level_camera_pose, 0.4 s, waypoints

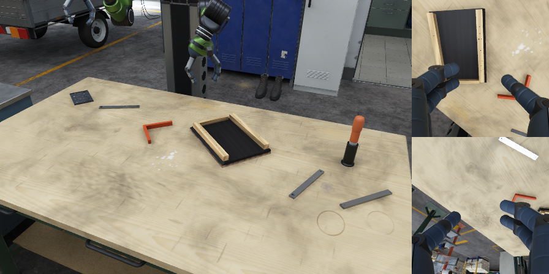R -533 332 1465, 0 92 -39, 85 20 48, 54, tips 0 -36 146, 12 35 147, -12 35 146. L -7 469 1156, 10 99 -8, -95 7 -31, 58, tips 0 38 146, 12 -37 146, -12 -37 147. Base. Camera 764, 0 53 85, 100 0 0
R367583616500592461585520548054t500500500i500500500m500500500 L498617539510599492405507469058t500500500i500500500m500500500 B500500500

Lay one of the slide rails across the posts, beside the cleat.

R371585608514581444595505530064t500495500i500505500m500505500 L492621535519595474402518492068t500505500i500496500m500495500
